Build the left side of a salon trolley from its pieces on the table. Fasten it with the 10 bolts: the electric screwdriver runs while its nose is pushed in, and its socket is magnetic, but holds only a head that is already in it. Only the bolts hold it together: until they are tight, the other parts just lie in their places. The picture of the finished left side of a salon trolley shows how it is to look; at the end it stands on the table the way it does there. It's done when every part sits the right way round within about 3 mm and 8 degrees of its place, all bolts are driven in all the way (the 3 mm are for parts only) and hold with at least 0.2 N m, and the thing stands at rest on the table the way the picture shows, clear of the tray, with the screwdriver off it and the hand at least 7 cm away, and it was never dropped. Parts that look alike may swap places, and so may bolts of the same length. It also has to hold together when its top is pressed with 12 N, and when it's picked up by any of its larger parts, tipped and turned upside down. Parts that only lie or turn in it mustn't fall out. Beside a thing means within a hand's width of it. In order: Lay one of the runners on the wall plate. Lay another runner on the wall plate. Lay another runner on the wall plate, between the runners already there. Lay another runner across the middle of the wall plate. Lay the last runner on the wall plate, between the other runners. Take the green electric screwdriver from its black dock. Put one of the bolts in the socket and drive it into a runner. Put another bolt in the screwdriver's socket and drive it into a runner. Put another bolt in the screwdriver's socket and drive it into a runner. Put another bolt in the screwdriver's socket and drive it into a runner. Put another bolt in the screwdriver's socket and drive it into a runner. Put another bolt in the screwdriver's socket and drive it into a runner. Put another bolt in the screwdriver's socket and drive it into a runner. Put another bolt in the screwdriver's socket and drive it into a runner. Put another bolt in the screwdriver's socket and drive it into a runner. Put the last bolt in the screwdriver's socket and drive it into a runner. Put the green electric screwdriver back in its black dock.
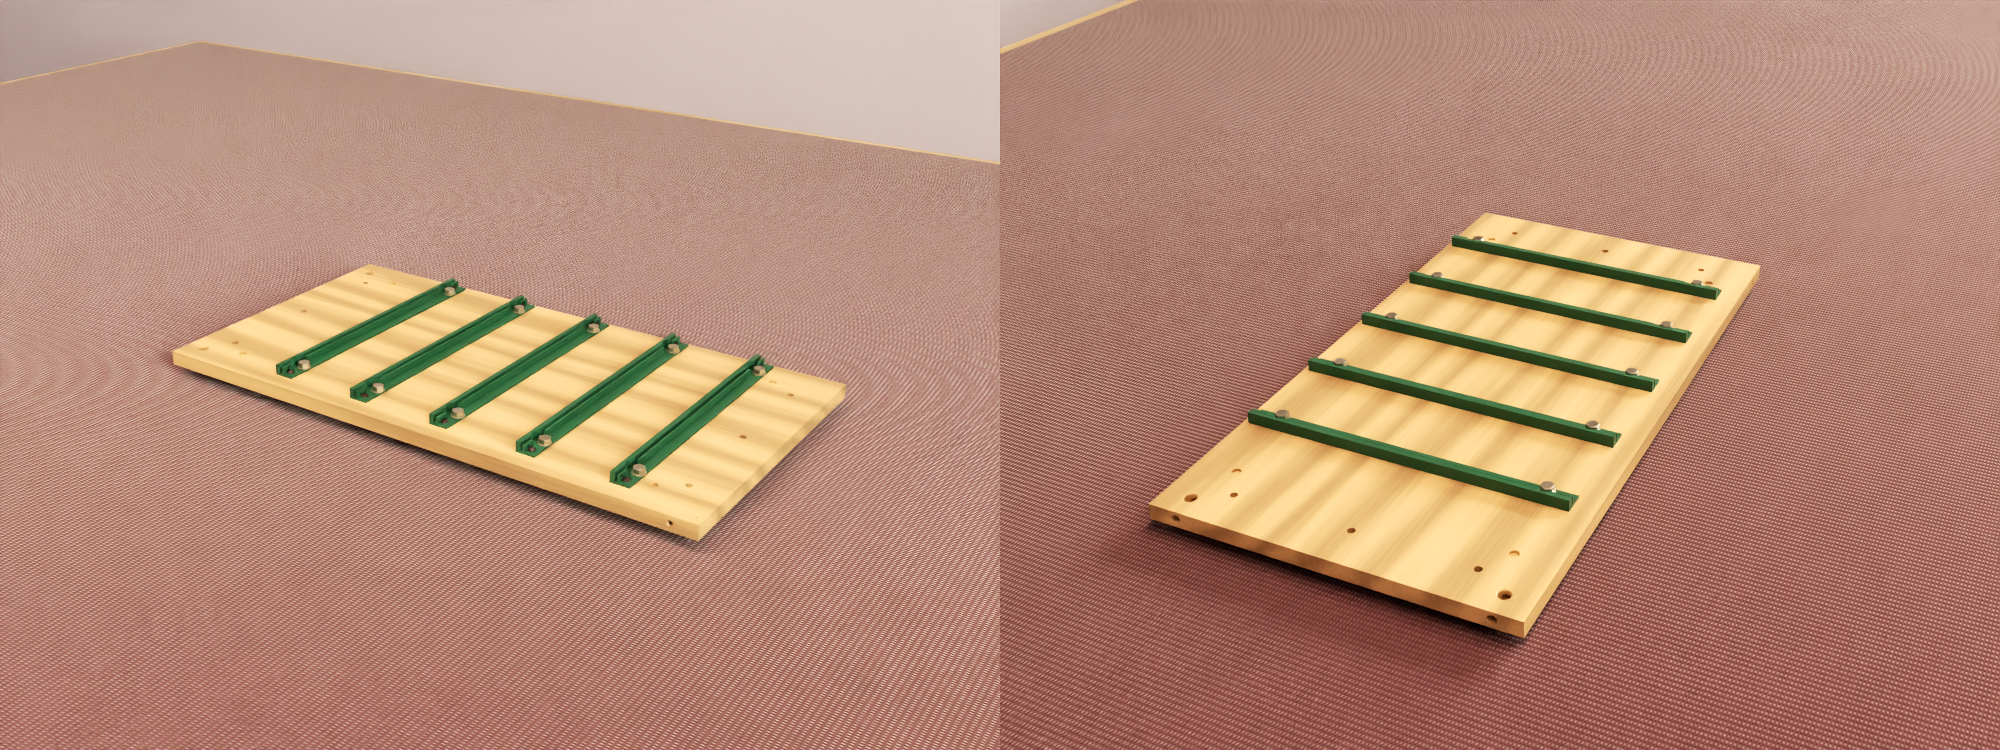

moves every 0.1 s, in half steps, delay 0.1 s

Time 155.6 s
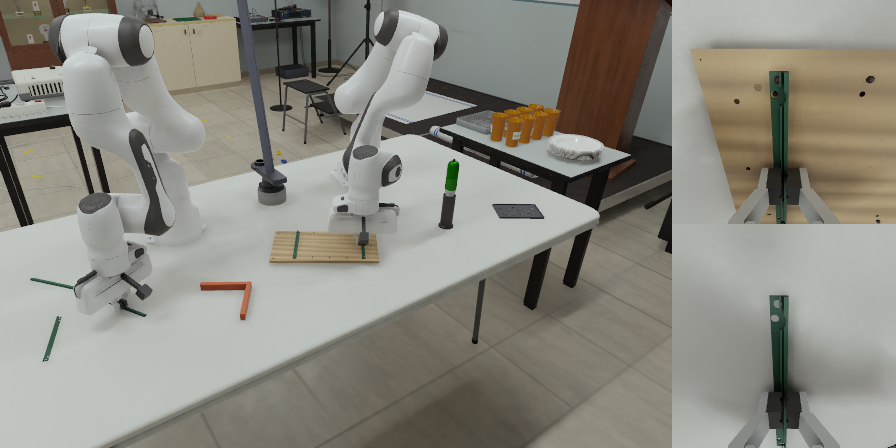C530 R369698490499600499456499410004e374547533 L521694559500600500400500500004e556558626

hold
hold
hold
R500498500 L500498500
R501478502 L501482504
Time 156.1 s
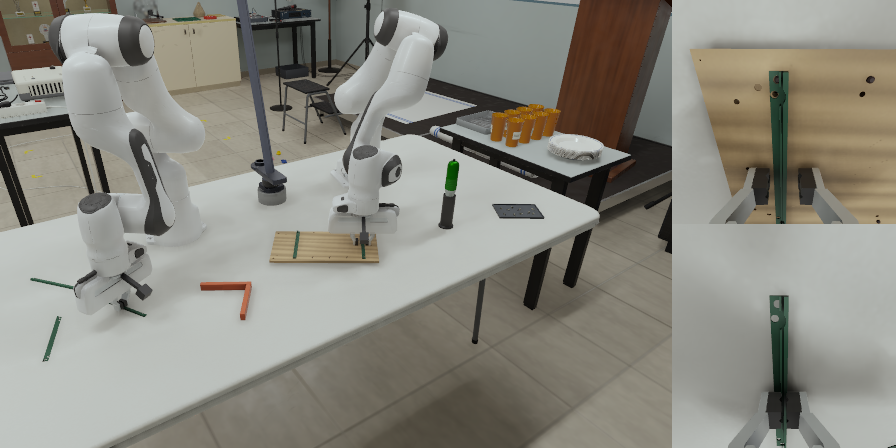C530 R369698490499600499456499410004e374547533 L521695559500600500400500500022e556558626

R504456502 L508462509
R528442499500508500500 L530452519
R558444503502516499500 L552454532
R587458494501520502500 L562466539
